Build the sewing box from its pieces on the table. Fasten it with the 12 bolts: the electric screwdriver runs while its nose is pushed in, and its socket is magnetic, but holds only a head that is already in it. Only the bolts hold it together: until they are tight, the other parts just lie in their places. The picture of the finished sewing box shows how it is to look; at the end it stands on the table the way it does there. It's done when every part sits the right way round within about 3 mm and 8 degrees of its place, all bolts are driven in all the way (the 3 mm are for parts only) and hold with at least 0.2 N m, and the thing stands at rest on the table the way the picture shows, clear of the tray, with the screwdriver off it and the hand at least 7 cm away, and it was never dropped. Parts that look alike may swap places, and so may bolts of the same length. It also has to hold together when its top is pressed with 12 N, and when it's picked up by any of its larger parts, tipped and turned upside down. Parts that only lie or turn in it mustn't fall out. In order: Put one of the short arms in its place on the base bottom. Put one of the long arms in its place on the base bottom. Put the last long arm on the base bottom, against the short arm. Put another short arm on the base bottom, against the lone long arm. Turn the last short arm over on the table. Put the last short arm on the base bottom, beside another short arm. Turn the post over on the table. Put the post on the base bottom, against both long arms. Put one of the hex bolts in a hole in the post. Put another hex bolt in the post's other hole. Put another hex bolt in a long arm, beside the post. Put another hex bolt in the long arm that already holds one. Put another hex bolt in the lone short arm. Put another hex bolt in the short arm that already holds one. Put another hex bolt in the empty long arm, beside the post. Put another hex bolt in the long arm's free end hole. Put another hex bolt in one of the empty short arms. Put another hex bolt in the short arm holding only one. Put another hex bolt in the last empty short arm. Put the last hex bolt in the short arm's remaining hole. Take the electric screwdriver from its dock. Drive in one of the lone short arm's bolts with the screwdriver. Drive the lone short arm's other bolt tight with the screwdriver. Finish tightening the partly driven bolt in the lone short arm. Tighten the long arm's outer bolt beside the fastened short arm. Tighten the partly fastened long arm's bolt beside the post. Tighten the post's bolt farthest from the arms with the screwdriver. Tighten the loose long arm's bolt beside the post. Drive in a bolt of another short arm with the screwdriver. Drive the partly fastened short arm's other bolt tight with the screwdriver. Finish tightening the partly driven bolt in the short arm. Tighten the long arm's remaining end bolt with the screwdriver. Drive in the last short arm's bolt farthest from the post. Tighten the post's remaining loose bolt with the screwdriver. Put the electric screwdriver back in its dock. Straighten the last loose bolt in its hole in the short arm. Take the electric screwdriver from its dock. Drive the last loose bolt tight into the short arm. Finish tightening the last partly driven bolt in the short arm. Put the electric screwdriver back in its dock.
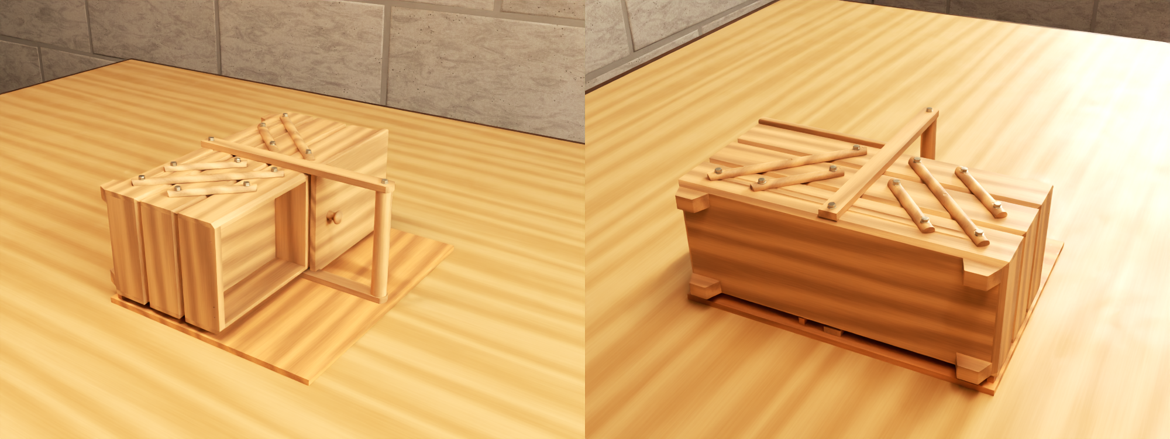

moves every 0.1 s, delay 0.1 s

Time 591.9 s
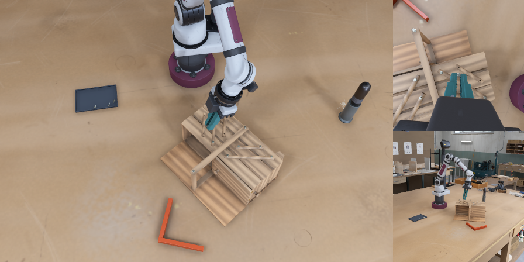C560 R515730385470595496465493594006

R523512498494504504500
R511515500
R504510500
hold
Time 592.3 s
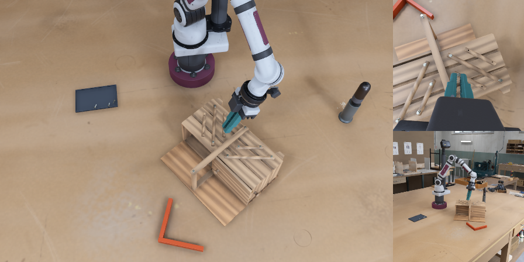C560 R523735385464593491470497595006

hold
hold
hold
hold
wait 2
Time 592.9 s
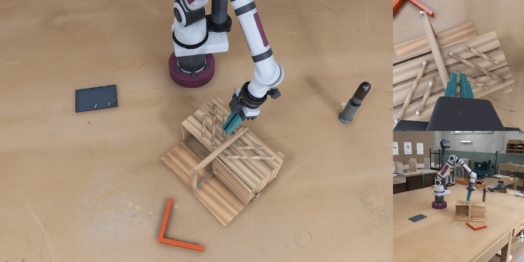C560 R523735385465593491470498595006

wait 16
R500503500
R499505500
R499504500
hold
hold
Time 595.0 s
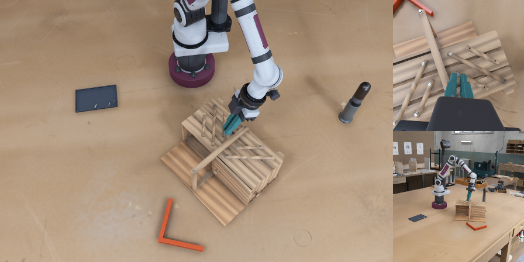C560 R523736385465593491470497595006

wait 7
R500501500
R500502500
R500502500
R500502500
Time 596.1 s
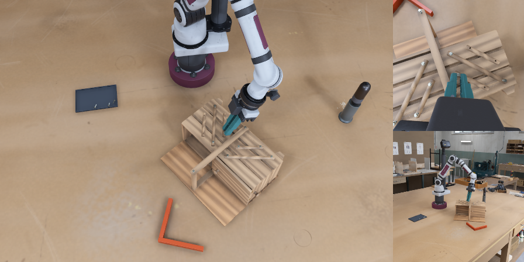C560 R523737385465593491470498595006

hold
R500502500
R500502500
R500502500
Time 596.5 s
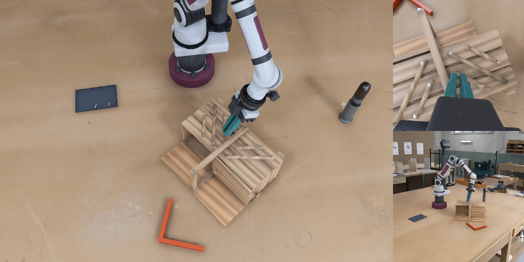C560 R523738385465593491470498595006

R500502500
R500502500
R500502500
R500502500
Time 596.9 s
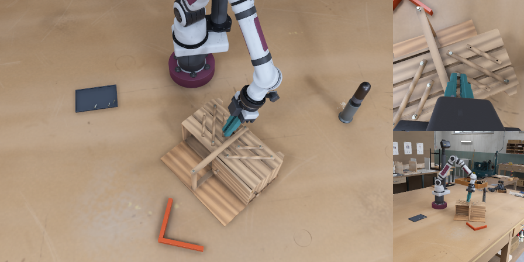C560 R523739385465593491470498595006

R500502500
R500502500
R500503500
hold
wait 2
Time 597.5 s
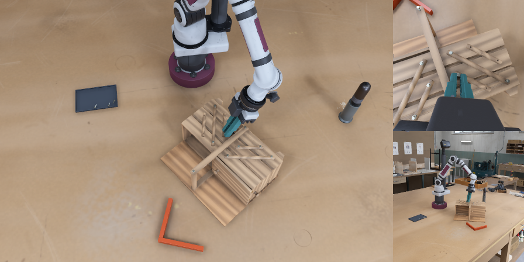C560 R523739385464593491470498595006

hold
hold
hold
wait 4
R500502500500500500506
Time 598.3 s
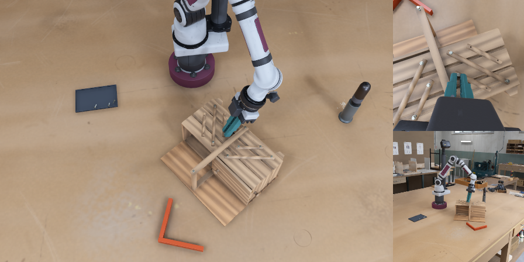C560 R523739385464593491470498595006

R500501500
R499500500
R499499500
R500499500
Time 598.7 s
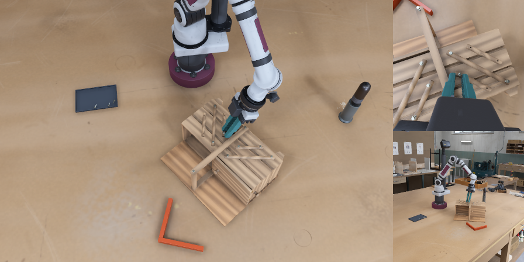C560 R523739385464593491470498595012

hold
hold
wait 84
R500498500
R500492500
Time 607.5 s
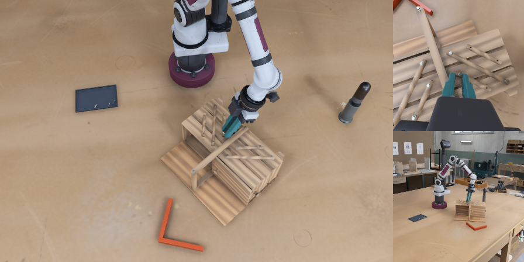C560 R523738385464593491470498595012

R497487501502501499504
R492485502505503499500
R486488503509506498500
R480494505512508497497
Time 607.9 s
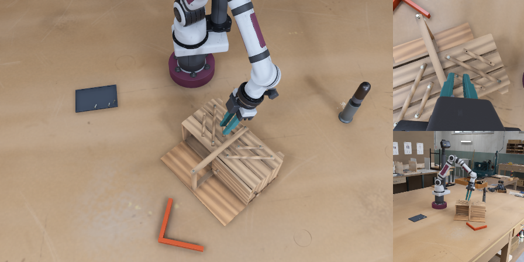C560 R519733386466594500475491596016

R476499507514509495500
R476500508515510494500
R477500507514510493500
R477500506512510492500
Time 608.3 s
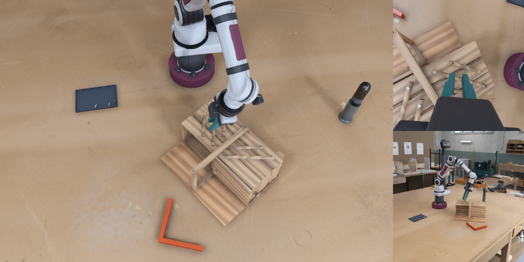C560 R509732389478594524487473595013

R477500506511510490500
R478500507511510489500
R479500507510511489500
R479500507508511489500
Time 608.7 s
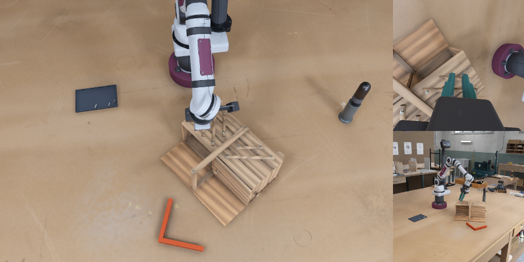C560 R501732391496592540495460592013

R480499508507511488500
R480499509506511488500
R481499509505512488500
R482500510504512487500
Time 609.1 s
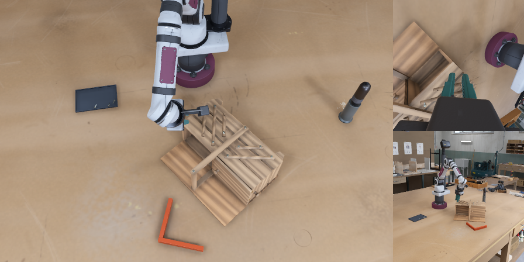C560 R492731394521586547502452588013

R482500511502512487500
R482499511501513487500
R483499511500513488500
R483499510499513488500
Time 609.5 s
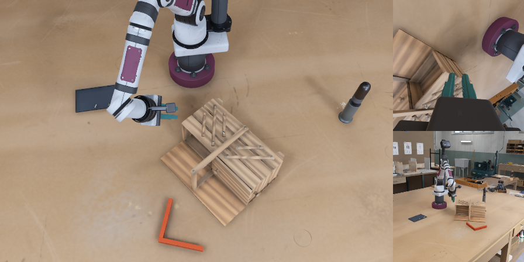C560 R484731399550577541510449585013

R483499510498513489500
R483499510497514489500
R483498509496514490500
R483498509496514490500
